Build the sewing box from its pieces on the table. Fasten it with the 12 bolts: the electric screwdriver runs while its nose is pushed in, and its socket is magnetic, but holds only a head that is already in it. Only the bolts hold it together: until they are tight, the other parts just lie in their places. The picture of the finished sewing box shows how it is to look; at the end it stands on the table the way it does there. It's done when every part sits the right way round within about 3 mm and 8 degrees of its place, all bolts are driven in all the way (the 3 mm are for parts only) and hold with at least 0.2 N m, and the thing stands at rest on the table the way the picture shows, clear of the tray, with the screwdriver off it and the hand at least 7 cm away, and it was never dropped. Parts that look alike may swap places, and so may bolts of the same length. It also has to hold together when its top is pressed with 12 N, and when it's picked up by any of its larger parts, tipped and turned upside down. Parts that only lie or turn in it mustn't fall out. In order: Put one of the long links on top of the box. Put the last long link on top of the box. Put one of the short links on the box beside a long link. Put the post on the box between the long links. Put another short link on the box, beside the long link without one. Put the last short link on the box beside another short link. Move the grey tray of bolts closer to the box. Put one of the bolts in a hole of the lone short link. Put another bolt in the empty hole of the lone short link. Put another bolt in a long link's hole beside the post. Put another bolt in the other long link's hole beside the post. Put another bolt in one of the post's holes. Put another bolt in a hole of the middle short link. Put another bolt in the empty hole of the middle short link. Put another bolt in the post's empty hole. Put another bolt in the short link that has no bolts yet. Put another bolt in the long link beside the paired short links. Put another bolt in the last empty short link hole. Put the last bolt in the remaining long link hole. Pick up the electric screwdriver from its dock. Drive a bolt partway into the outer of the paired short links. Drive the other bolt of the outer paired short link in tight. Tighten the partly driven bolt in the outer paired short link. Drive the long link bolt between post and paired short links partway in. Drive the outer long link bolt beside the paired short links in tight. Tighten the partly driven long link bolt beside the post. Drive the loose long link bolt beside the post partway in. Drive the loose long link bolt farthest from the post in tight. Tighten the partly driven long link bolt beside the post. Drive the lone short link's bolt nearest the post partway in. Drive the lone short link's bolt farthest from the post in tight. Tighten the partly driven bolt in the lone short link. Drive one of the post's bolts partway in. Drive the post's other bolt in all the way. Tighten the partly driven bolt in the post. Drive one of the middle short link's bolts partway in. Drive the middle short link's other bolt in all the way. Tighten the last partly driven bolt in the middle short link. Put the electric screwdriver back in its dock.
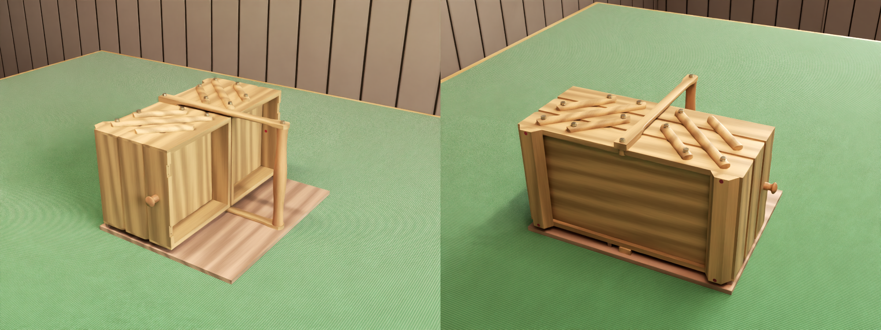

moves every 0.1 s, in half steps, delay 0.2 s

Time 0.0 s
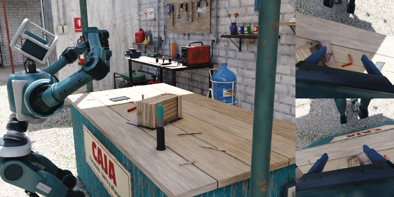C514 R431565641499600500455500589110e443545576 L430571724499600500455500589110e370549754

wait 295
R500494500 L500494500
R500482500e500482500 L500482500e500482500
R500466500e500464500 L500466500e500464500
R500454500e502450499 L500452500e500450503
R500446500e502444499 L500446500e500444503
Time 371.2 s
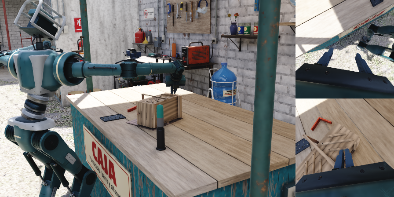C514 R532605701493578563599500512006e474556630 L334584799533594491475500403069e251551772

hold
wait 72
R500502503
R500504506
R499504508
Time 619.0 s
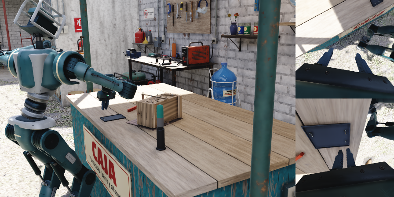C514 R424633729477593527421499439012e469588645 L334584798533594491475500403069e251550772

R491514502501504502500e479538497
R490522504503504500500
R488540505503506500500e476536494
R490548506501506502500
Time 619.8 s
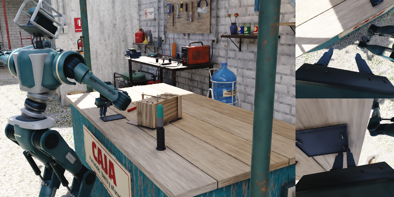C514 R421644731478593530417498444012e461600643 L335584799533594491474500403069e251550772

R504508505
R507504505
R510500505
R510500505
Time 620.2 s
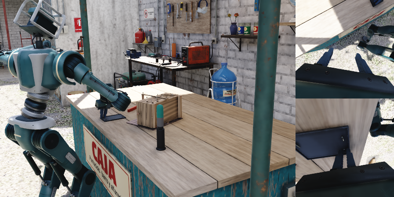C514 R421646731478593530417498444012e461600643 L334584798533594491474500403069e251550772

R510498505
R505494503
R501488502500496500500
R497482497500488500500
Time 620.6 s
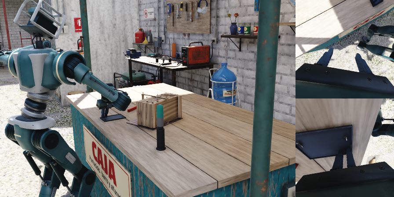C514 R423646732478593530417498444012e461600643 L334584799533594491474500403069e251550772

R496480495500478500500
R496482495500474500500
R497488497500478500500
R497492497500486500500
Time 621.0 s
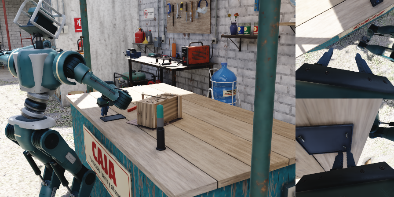C514 R422642731474593527425499434012e462598644 L334584799533594491474500403069e251550772

hold
hold
hold
hold
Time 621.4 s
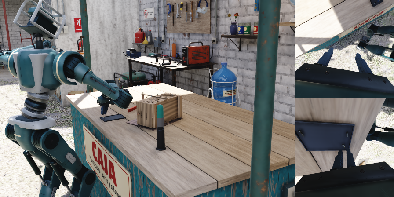C514 R422641731473593525430498429012e463597645 L334584799533594491474500403069e251550772

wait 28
R500502500501498502500
R500504500505496506500
R499506498512494514500
R499508498520492520500
R500510500524492524500
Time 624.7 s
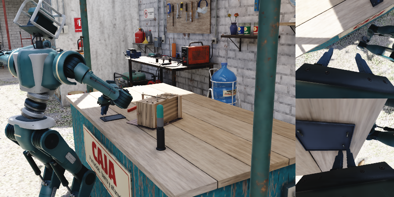C514 R422642731468590528432498427012e463597642 L334584799533594491474500403069e251550772

R501510502525490529500
R501510502521492524500
R502512499514494517500
R502512499508496509500
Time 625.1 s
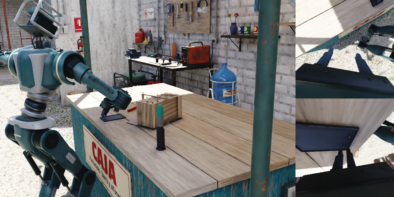C514 R422644731450577540436499423012e462596634 L335584798533594491474500403069e251550772

R502514499
R500510500501500502500
R500506500
hold
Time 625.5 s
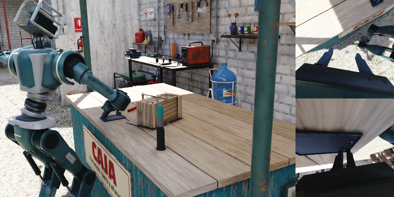C514 R422646731446573542438499422012e461597632 L334584799533594491474500403069e251550772

hold
R500500500500500500488
hold
hold
hold
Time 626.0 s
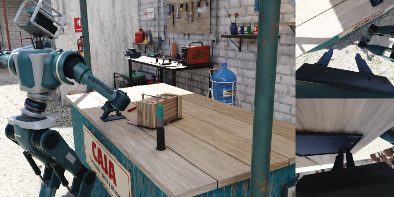C514 R422646731446573542438499422007e461597632 L334584799533594491474500403069e251550772

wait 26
R500494500
R503482500
R507460496497498497500
R516440491495496494500
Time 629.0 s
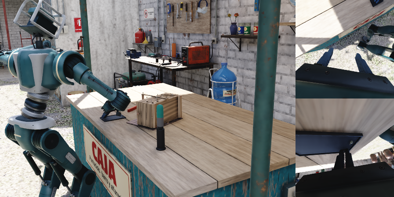C514 R422645731446573542438499422006e461596632 L334584799533594491474500403069e251550772

R528424483491494489500
R540418473487490485500
R549416468484486479500
R552416468483486478500
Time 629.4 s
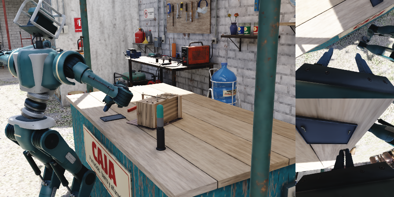C514 R428630727451580535441499419006e466588632 L334584799533594491474500403069e251550772

R556416470486486478500
R560416469486486478500
R562422465485486476500
R566432461483484472500
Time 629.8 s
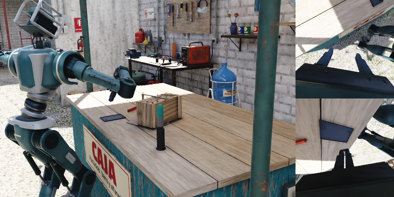C514 R439613721461590522449499414006e470579634 L334584798533594491474500403069e251550772

R568450456485484471500
R568468456485484471500
R568486456485484468500
R569496458487482466500
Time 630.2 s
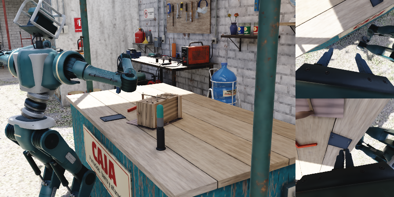C514 R452601712479597508459499409006e472572634 L334584798533594491474500403069e251550772

R567500458488482468500
R567500455488484468500
R564500452490484467500
R561500452491484465500
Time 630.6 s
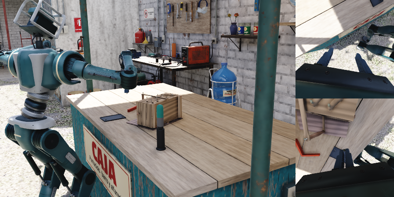C514 R466601703502600498470499405006e472568630 L334584799533594491474500403069e251550772

R560500450491482465500
R556500451494482466500
R554496450495484467500
R552492447495484467500
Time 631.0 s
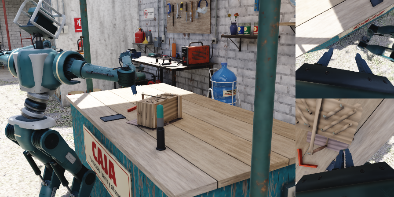C514 R479602692527596494482499402006e470562620 L334584799533594491474500403069e251550772

R552492447497484466500
R552492450498484464500
R548500455498484467500
R542512460499486472500
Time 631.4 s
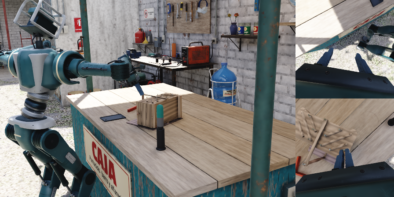C514 R489601681550586496493499400006e463551606 L334584798533594491474500403069e251550772

R529522472501490480500
R514526485
R505520496500498497500
R500510500
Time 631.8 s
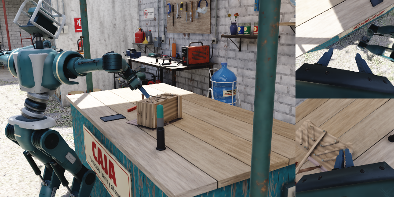C514 R496604675562578500501500400006e457543600 L334584798533594491474500403069e251550772

hold
hold
hold
hold
hold
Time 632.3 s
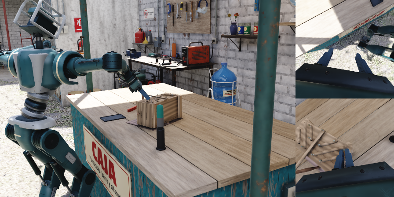C514 R496606675563578500501499400006e458543601 L334584799533594491474500403069e251550772

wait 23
R503502500
R508502501
R511504501
R511504501
R511504501
R511504501
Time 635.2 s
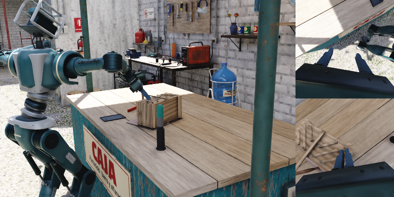C514 R497606675563578500501499400006e458543601 L334584799533594491474500403069e251550772

R508504501
R506504500
R503506500
R500506500
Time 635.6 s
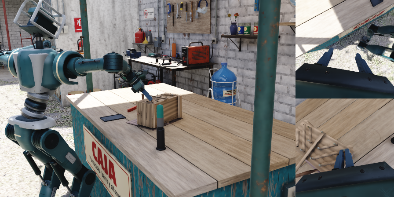C514 R499607675563578500501499400006e458544601 L334584799533594491474500403069e251550772

R500506500
R502508499
R500510500
R499508498
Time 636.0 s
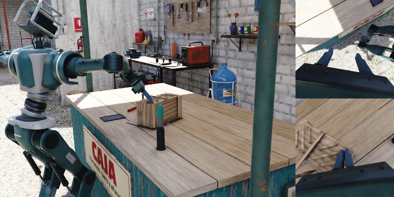C514 R500608675563578500501499400006e459544602 L334584798533594491474500403069e251550772

R499506498
R500506500
hold
hold
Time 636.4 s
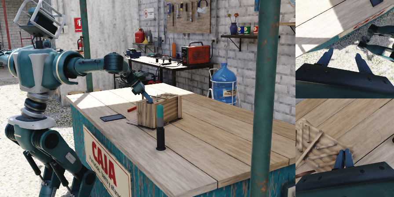C514 R500610675563578500501499400006e459544602 L334584799533594491474500403069e251550772

hold
hold
hold
hold
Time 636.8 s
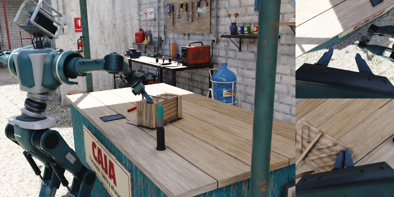C514 R500610675563578500501499400006e459544602 L334584799533594491474500403069e251550772

hold
hold
hold
hold
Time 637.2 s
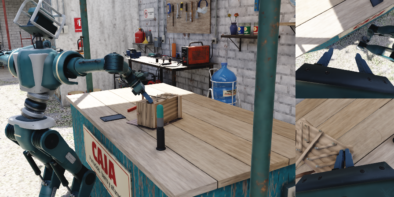C514 R500610675563578500501499400006e459544602 L334584799533594491474500403069e251550772

hold
R500502500500500500515
R500502500500500500506
hold
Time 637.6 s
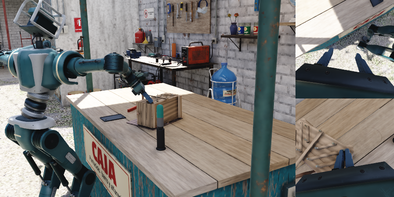C514 R500610675563578500501499400008e459544602 L334584799533594491474500403069e251550772

R500502500
hold
hold
hold
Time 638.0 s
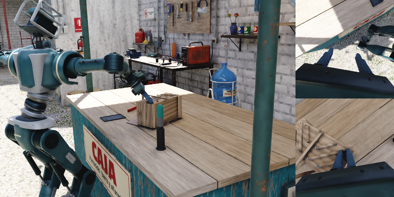C514 R500610675563578500501499400012e459545602 L334584799533594491474500403069e251550772

hold
hold
hold
hold
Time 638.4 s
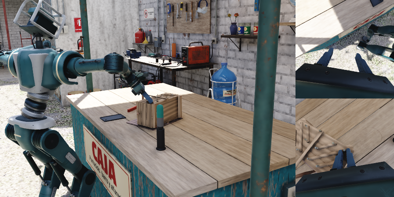C514 R500610675563578500501499400012e459545602 L334584799533594491474500403069e251550772

hold
hold
hold
hold
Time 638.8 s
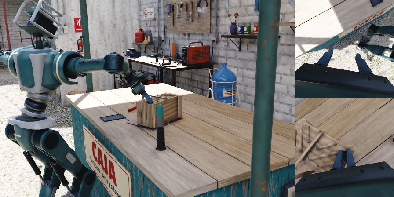C514 R500610675563578500501499400012e459545602 L334584799533594491474500403069e251550772

hold
hold
hold
hold
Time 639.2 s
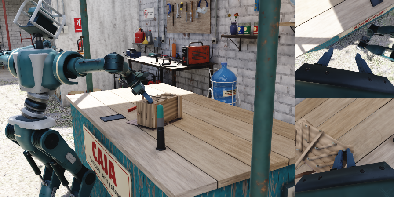C514 R500610675563578500501499400012e459545602 L334584799533594491474500403069e251550772

hold
hold
hold
hold
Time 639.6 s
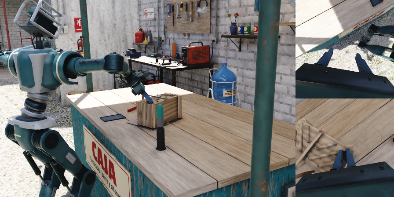C514 R500610675563578500501499400012e459545602 L334584799533594491474500403069e251550772

hold
hold
hold
hold
hold
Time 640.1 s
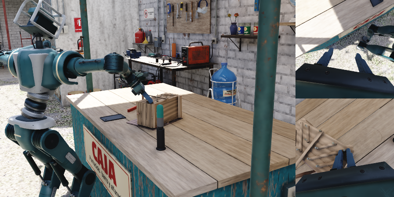C514 R500610675563578500501499400012e459545602 L334584799533594491474500403069e251550772

hold
hold
hold
hold
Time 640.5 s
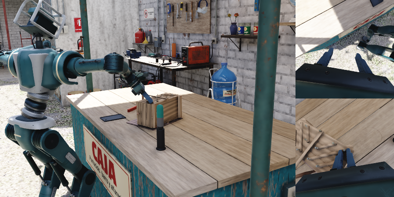C514 R500610675563578500501499400012e459545602 L334584799533594491474500403069e251550772

hold
hold
hold
hold
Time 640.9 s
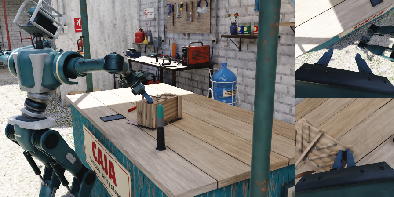C514 R500610675563578500501499400012e459545602 L334584799533594491474500403069e251550772

hold
hold
hold
hold
hold
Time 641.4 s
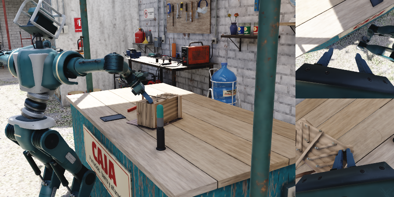C514 R500610675563578500501499400012e459545602 L334584799533594491474500403069e251550772

hold
hold
hold
hold
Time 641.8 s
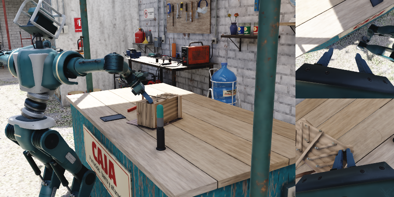C514 R500610675563578500501499400012e459545602 L334584799533594491474500403069e251550772

hold
hold
hold
R497494500
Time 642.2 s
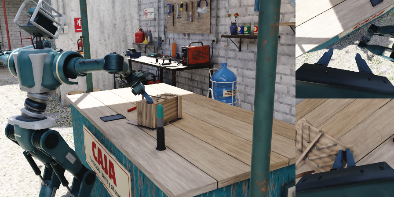C514 R500610675563578500501499400012e459545602 L334584799533594491474500403069e251550772

R491484502500500503500
R482472510499504511500
R469466522500506521500
R462472533499508530500
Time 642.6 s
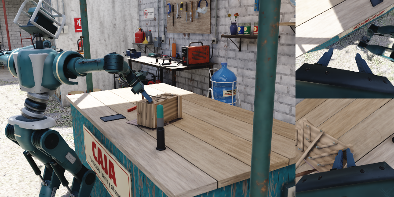C514 R498607676560580499500499400012e459545602 L334584798533594491474500403069e251550772

R461482537499508535500
R460490543500508537500
R460488543503510537500
R457488542503510537500
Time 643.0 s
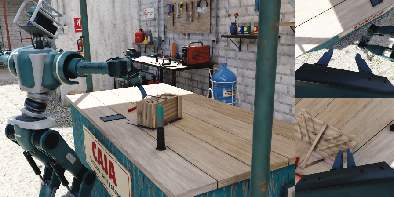C514 R489602684540592497495499400012e464553609 L334584799533594491474500403069e251550772

R456490544503512537500
R456494547502514536500
R456496549503518534500e520528554
R456498549506520532500
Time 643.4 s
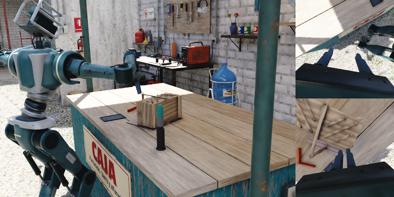C514 R480600693514599497486499401012e470562620 L334584798533594491474500403069e251550772

R455498552507524529500
R458500552508526527500
R458500552508528525500
R460502551508530522500
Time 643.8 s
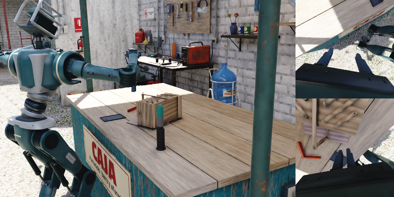C514 R472599704492600501471499404012e473566630 L334584799533594491475500403069e251550772

R460508551510532521500
R462522551510532518500
R462540551508534515500
R465562551506536510500
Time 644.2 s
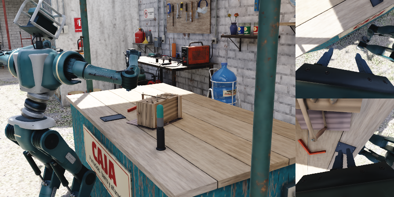C514 R464601715479597511450499413012e473570635 L334584799533594491474500403069e251550772

R467580547507536508500
R470592545507536505500
R473594542507536505500
R473594542507536505500
